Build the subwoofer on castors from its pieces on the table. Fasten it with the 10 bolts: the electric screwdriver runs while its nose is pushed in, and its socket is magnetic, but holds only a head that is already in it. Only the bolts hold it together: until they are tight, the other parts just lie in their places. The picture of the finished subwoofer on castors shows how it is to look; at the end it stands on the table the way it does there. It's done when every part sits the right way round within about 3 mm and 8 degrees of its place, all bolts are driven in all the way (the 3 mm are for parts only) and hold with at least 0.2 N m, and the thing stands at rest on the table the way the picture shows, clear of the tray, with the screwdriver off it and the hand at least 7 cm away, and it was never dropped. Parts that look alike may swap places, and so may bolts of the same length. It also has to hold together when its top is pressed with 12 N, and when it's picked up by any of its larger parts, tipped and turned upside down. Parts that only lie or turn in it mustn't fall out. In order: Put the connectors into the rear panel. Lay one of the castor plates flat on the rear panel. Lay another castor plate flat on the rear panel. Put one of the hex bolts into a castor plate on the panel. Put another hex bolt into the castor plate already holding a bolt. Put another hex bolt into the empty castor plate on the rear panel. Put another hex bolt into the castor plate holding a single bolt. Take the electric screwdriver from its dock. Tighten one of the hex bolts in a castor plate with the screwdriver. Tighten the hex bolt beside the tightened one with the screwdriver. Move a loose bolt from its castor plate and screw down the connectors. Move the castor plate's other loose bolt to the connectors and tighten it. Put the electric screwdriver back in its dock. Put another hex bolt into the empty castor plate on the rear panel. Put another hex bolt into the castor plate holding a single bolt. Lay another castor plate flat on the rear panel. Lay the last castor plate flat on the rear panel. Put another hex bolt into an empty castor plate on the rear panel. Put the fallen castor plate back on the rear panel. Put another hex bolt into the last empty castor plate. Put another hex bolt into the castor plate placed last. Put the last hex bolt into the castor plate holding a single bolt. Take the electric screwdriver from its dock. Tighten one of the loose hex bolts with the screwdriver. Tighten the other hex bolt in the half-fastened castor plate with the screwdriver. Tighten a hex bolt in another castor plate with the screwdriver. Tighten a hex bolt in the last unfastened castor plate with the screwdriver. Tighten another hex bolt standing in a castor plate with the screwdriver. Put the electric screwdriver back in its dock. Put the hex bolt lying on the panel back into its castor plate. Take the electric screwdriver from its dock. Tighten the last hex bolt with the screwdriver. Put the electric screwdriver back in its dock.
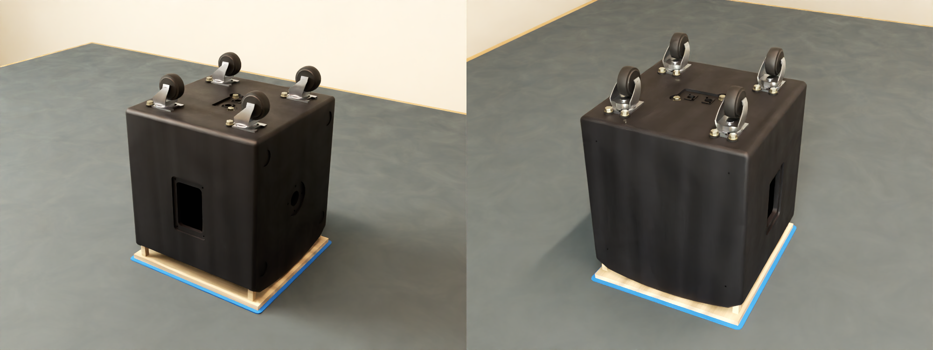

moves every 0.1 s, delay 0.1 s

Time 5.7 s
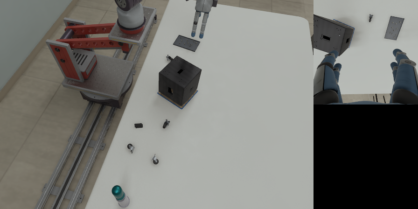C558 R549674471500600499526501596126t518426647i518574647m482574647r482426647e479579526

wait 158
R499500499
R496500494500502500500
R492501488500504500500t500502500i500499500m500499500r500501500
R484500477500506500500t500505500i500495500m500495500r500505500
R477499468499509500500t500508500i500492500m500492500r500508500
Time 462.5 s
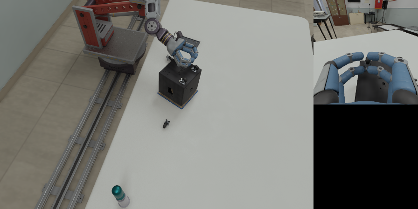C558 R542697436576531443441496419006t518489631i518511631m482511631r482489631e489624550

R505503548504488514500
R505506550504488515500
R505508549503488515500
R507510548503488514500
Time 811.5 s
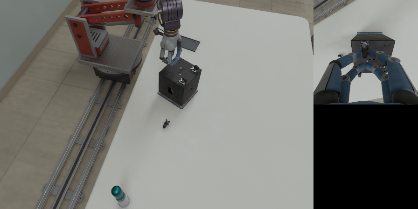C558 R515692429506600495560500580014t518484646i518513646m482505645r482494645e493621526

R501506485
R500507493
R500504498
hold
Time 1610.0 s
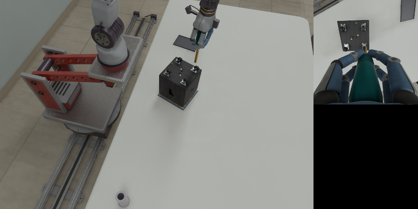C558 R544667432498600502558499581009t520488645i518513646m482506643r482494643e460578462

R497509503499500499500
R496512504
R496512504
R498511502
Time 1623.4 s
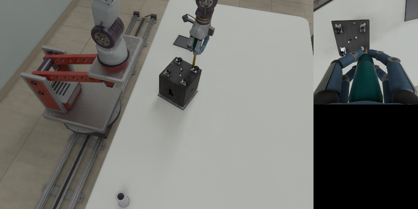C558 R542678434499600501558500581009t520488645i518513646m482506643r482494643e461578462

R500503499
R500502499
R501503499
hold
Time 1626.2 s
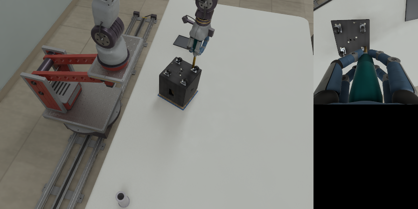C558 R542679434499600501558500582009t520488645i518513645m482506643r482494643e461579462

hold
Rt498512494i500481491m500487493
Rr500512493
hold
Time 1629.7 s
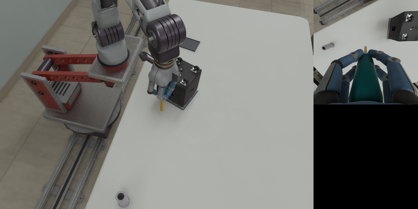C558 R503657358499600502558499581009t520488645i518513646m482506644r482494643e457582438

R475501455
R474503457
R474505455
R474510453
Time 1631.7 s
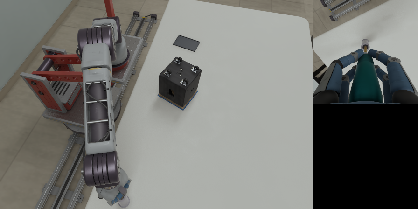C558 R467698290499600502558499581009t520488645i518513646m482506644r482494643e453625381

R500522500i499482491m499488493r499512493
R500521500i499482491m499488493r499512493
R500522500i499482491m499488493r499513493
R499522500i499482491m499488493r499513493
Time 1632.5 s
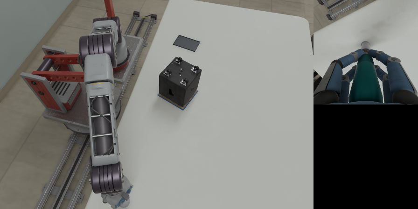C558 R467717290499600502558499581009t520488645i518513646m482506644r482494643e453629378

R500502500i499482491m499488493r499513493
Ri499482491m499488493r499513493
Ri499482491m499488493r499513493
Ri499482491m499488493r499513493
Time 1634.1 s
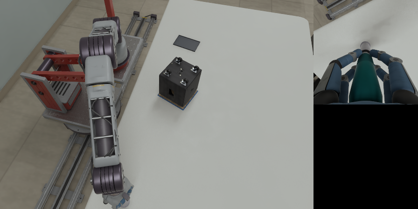C558 R467720290499600502558499581019t520483646i518518646m482510644r482490644e454630378

Rt498484500i500513500m500525501r500474501
Ri500511500m500515501r500484501
Rt500496500i500505500m500506501r500493501
Rt500500501r500500501
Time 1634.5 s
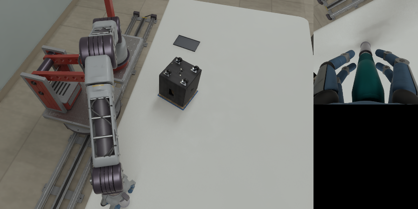C558 R467719290499600502558499581050t518466646i518532646m482534646r482466646e453630378

hold
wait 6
R500498501
R501494501
R501488501t500497500i500503500m500503500r500497500
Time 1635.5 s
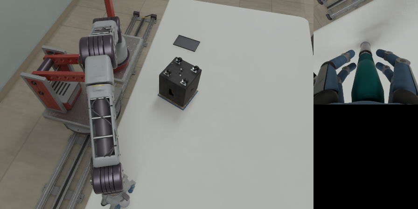C558 R467719290499600502558499581050t518467647i518533646m482533646r482467647e454629378

R500481500t500493500i500507500m500506500r500494500
R499473500t500490500i500510500m500509500r500491500
R499467500t500493500r500492500
R500463500r500495500
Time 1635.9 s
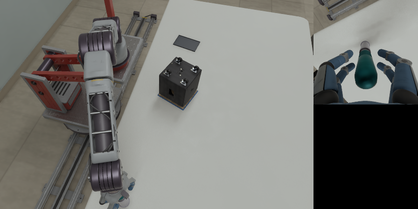C558 R467712290499600502558499581061t518461647i518538646m482538646r482462647e453627380

R501461500
R501462500
R500469500
R499477499
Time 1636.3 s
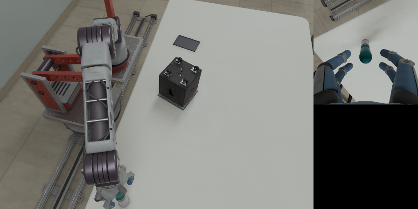C558 R467696290499600502558500581069t518458647i518543646m482542646r482457647e453623382

R499484499
R500490499
R500495500
hold
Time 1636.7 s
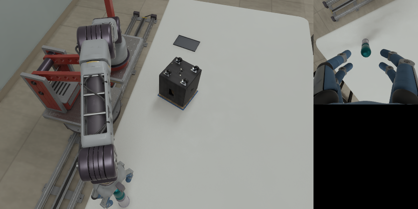C558 R467688290499600502558499581069t518458647i518543646m482542646r482457647e453623382

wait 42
Rt500496501i500504501m500505501r500496501
Rt500486502i500514502m500514502r500486502
Rt500476501i500521502m500522502r500476501
Rt500475499i500522500m500525499r500474499
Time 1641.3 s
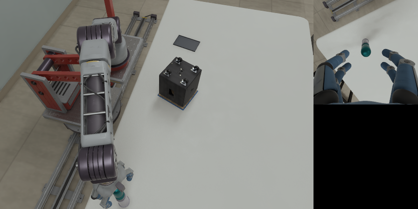C558 R467688290499600502558499581086t518449649i518551648m482551648r482449648e453623382

Rt500483498i500519498m500519498r500481498
Rt500491498
hold
hold
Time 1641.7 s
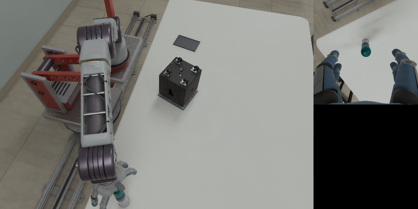C558 R467688290499600502558499581126t518427647i518573647m482573647r482426647e453623382

hold
hold
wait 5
B500502500
B500507500
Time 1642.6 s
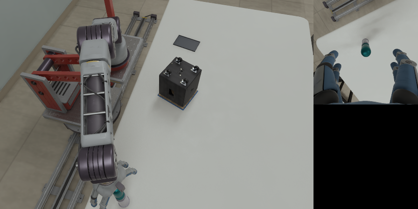C558 R467688290499600502558499581126t518426646i518573647m482574647r482426647e453623382

B500515500
B500525500
B500534500
B500542500
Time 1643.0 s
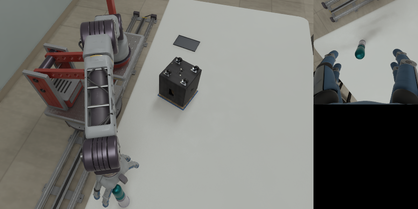C558 R469688297499600502558499581126t518426646i518573647m482574647r482426647e454623387

B500549501
B500556501
B499561500
B499565500
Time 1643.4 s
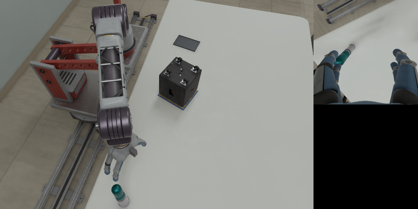C558 R474688318499600502558499581126t518426646i518573647m482574647r482426647e460623407

R500500500 B500569500
B500572501
B500573500
B500573500
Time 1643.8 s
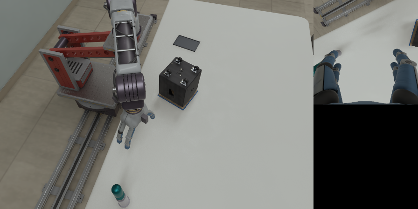C558 R482688346499600502558499581126t518426646i518573647m482574647r482426647e467623434

B499572500
B499569501
B500566501
B500562501
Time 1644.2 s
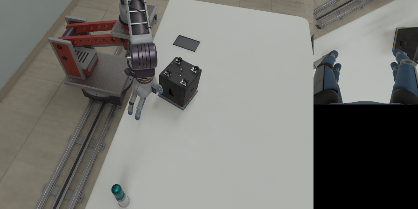C558 R489688375499600502558499582126t518426646i518573647m482574647r482426647e474623464

B500557500
B500551500
B500544500
B500536500
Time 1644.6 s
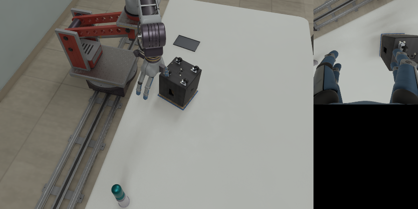C558 R495688398499600502558499582126t518426646i518573647m482574647r482426647e481623487

B500527500
B500518500
B500509500
hold
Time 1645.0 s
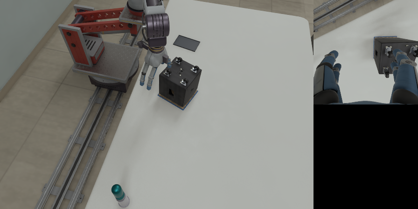C558 R498688408499600502558499582126t518426646i518573647m482574647r482426647e484623499

hold
hold
hold
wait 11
R501500501500502500500
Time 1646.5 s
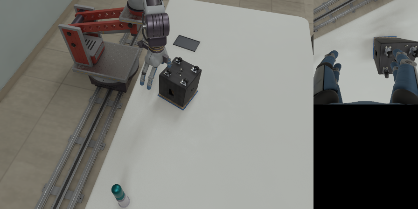C558 R498688408499600502558499582126t518426646i518573647m482574647r482426647e484623500

R501500503500506500500t500501500i500499500m500499500r500501500
R503500505499513501500t500505500i500496500m500496500r500504500
R505501507499521501500t500508500i500493500m500493500r500507500
R507501510499527502500t500510500i500490500m500490500r500510500
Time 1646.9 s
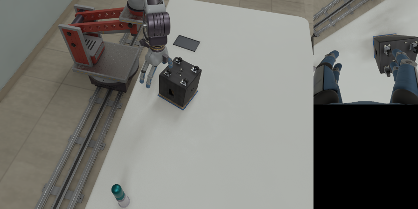C558 R499688409498600501568500573126t518429647i518571647m482571647r482429647e484621501

R506501511498531502500t500510500i500490500m500490500r500510500
R508500512498534502500t500508500i500489500m500489500r500511500
R509501511498534501500t500506500i500489500m500489500r500511500
R510502510498534501500t500505500i500489500m500489500r500511500
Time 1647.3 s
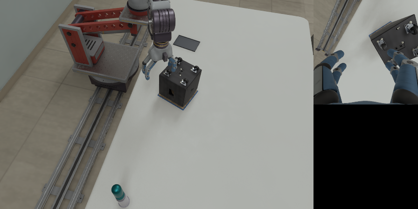C558 R502689414496600500594504535101t518441647i518558647m482558647r482441647e486616505

R509502510497534501500t500506500i500489500m500489500r500511500
R510502509497534501500t500507500i500489497m500489497r500511498
R509502508497534501500t500508500i500488492m500488492r500511493
R509503506497534501500t500508500i500488488m500489488r500511489
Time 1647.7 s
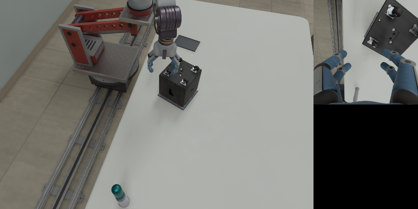C558 R506690418494600498599505487080t518449647i518544645m482544645r482455646e488612509

R508503506497534500500t500508497i500489487m500490487r500511486
R509504505497534500500t500509494i500490491m500490491r500510490
R508503505496534500500t500509490i500490495m500490495r500510494
R508503505496533500500t500509487i500490498m500490498r500510498
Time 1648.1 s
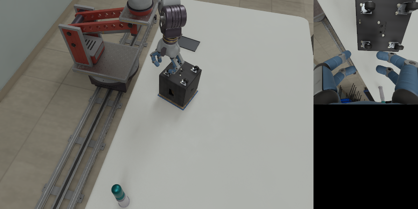C558 R509691420492600496581504441054t518460643i518530632m482530632r482469632e490610511

R507501505496533500500t500509489i500490499m500490499r500510499
R508502504496534499500t500509494i500490500m500490500r500511500
R507502504496534499500t500508498i500489500m500489500r500511500
R505501504496533499500t500506500i500495500m500495500r500505500
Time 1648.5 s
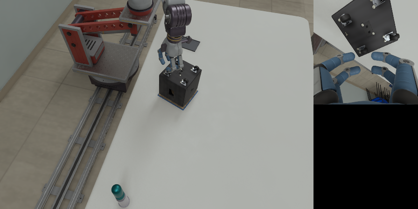C558 R512692422491599494544499410031t518471631i518518631m482519631r482481631e491609513

R505502504496533499500t500505500i500495500m500495500r500505500
R504501503495532499500t500507500m500497500r500504500
R504501503495531499500t500509500m500497500r500503500
R503500504495531498500t500506500
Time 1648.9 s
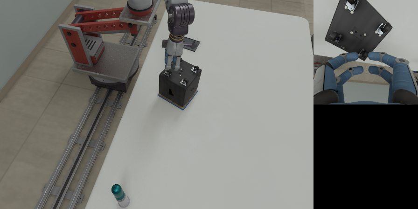C558 R514692423489599492498492400017t518479631i518512631m482513631r482487631e493607515

R502501503495532498500t500506500
R501500503495533498500t500505500
R501501504495533498500t500502499i500497499m500497499r500503499
R501501505495533498500t500504497i500492496m500492496r500508496
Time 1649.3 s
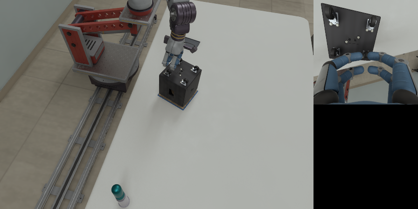C558 R515693425488599490453486413009t518487631i518512631m482512631r482488631e493606517

R501501504495533497500t500501500i500501500m500501500r500501500
R500500505494533497500t500501501i500502501m500502501r500498501
R499500506494533497500m500504502
R500501507494532497500
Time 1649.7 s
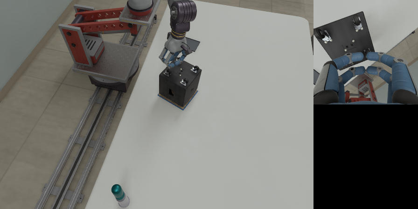C558 R515693427487598488418483445006t518488630i518510630m482510630r482490630e493604519

R500502507494532497500
R500500508494533497500
R499500508494533496500
R498501509494532496500
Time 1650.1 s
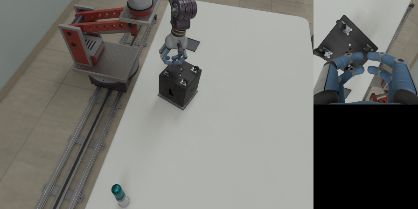C558 R515693430486598486402484490007t518488631i518511631m482511630r482489631e493601522

R498500509494532496500
R499500509494532495500
R499501509494532495500
R499504509495529496500
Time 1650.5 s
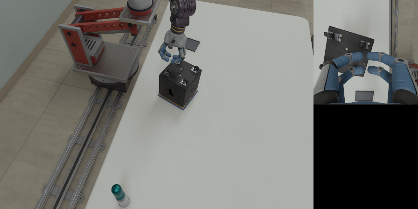C558 R514693433486598484407493536007t518488631i518511631m482511630r482489631e492598526

R500507508496524497500
R500511505497516497500
R500513503498509498500
R499512502
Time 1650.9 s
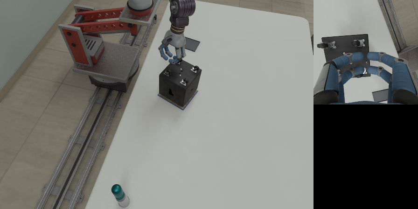C558 R514697436485597483422500563007t518488631i518511631m482511630r482489631e492597527

R499509501500501500500
hold
R499502500
hold
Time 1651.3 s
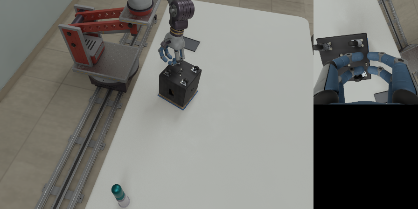C558 R514700436485597483423500564007t518488631i518511631m482511630r482489631e493598527

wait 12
R500501500500499500500
R501505499500494500500
R502510499500489500500
R502512499500487500500
